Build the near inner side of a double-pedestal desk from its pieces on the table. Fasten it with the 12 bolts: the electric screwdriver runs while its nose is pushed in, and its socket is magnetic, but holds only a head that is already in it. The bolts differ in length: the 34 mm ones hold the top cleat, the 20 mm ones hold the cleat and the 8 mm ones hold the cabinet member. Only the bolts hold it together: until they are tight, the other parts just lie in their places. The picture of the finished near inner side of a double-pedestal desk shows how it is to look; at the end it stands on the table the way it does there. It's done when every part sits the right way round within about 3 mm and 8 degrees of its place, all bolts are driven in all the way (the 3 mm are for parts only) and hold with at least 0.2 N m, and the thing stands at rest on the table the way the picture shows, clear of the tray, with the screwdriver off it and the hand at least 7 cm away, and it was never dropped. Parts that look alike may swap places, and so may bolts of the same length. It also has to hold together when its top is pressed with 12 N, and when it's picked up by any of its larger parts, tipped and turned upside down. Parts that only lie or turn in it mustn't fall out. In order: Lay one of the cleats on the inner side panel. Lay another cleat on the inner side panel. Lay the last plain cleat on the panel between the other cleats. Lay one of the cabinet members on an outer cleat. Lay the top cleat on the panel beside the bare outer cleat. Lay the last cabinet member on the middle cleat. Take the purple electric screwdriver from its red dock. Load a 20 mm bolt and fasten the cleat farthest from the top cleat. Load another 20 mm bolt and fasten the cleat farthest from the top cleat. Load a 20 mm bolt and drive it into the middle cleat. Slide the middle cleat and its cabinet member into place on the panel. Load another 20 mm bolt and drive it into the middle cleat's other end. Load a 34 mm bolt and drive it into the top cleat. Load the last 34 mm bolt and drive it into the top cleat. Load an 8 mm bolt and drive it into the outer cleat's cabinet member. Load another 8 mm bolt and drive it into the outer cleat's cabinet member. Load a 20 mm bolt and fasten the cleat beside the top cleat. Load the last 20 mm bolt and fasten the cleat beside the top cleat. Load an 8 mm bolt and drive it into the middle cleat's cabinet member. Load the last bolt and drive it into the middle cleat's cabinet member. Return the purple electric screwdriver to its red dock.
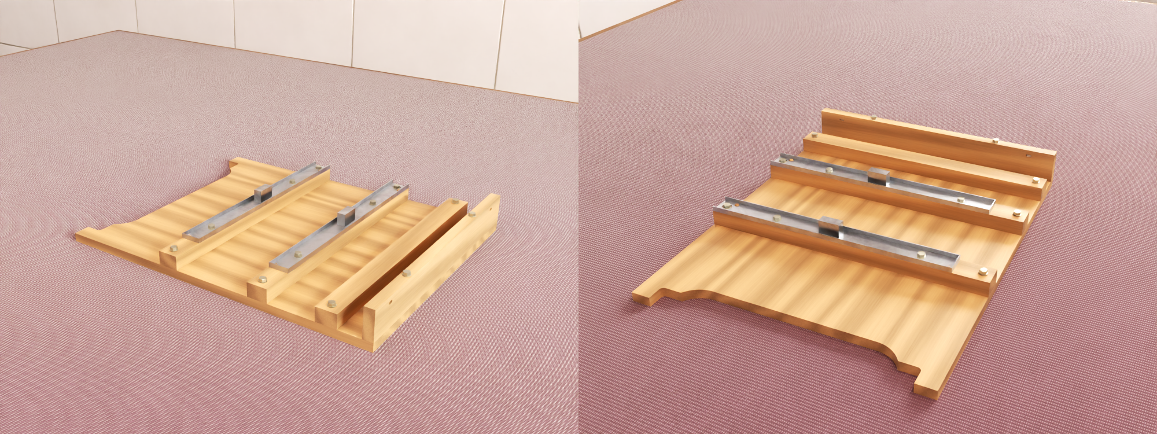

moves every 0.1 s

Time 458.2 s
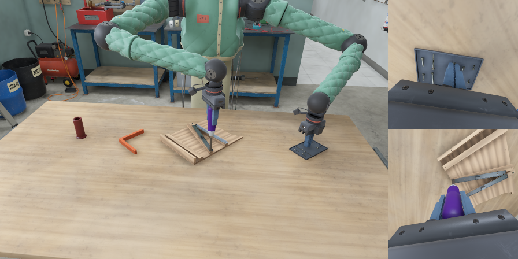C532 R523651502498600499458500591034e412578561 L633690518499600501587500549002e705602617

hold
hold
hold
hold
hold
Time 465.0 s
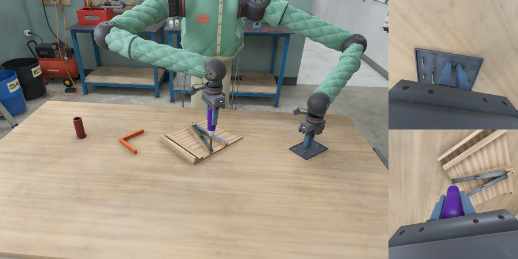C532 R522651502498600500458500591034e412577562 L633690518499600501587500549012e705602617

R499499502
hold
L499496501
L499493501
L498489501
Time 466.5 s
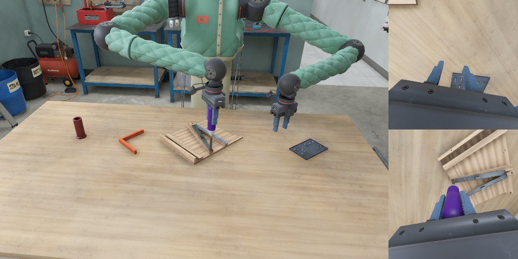C532 R523650502498600500458500591034e412578561 L598672525498600501588501547046e697607605

L442497514
L444498514500501501500e470521472
R499500502 L444498514
L445498514500501501500
L442499515
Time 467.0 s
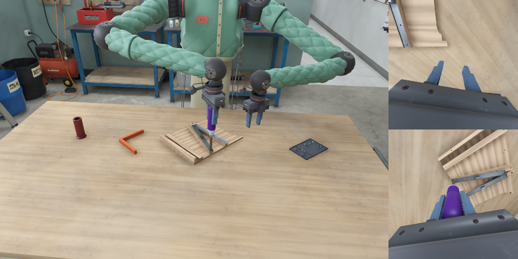C532 R523650502498600499458500591034e412577561 L569672532497600501589502546046e682618591

L443499515500501501500e461520472
L443499515500502501500
L444498514
L443499514501501501500
L444499514500501502500e454517477
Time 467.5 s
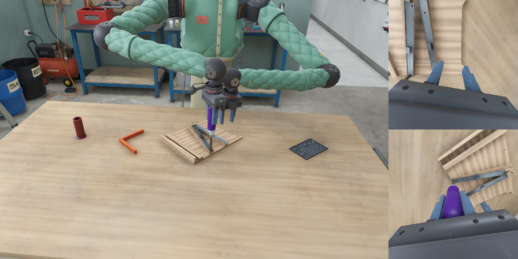C532 R523650502498600499458500591034e412577561 L542672539496600502590503544046e660628578

L444499514
L443498514500501501500
L446499511
L451500509500501501500e455510484
L460503505
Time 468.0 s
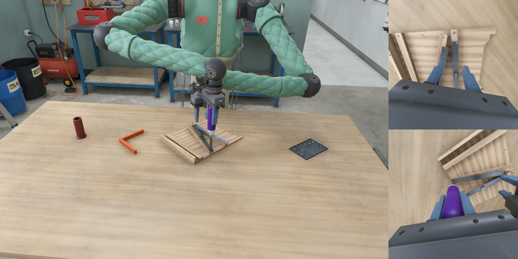C532 R522650502498600499458500591034e413577561 L511672545494600503590504543046e636635568

L472506501500501501500
L483508497
L493508494
L499506494
L501504496
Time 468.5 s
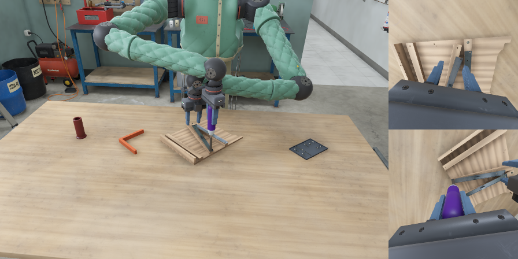C532 R522650502499600499458500591034e412577561 L503676543493600503591505542046e629638566

hold
hold
hold
hold
hold
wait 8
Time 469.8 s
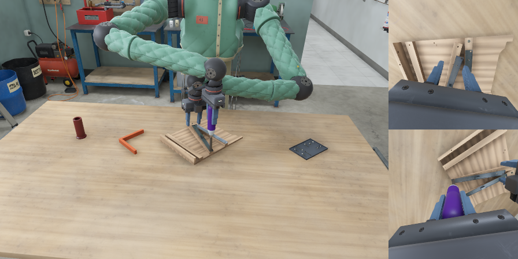C532 R522650502499600499458500591034e412577561 L503677543493600503591505542046e629638566

hold
hold
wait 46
L500500500
L500503500
L500507501
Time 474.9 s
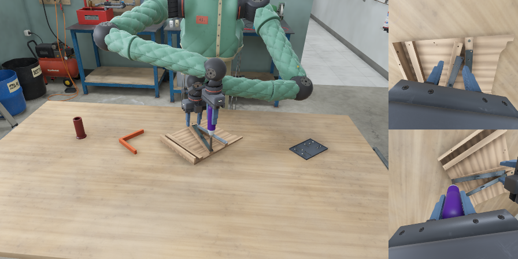C532 R522650502499600499458500591034e412577561 L503678542493600503591505542046e629638567

L500511502500499500500
L500512502
L500510501
L500505501500500500500
L500501501
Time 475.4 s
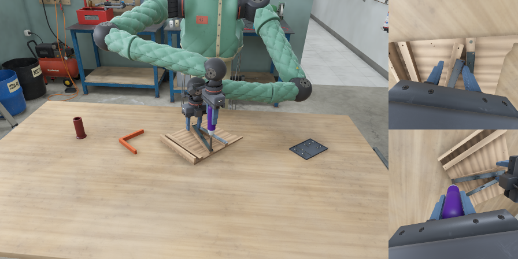C532 R522650502499600499458500591034e412577561 L503683543493600503590505543046e629640568

hold
L500499501500500500488
hold
hold
hold
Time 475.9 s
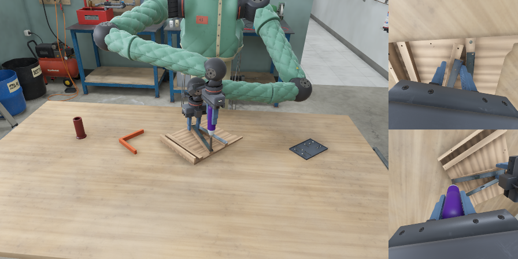C532 R522650502499600499458500591034e412577561 L503683543493600503590505543034e629641568

hold
hold
L500499500500500500490
hold
hold
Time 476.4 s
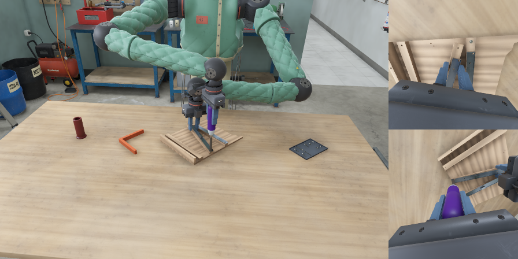C532 R522650502499600499458500591034e412577561 L503683542493600503590505543024e629641568

hold
hold
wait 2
L499501502
L499502502
L500503501
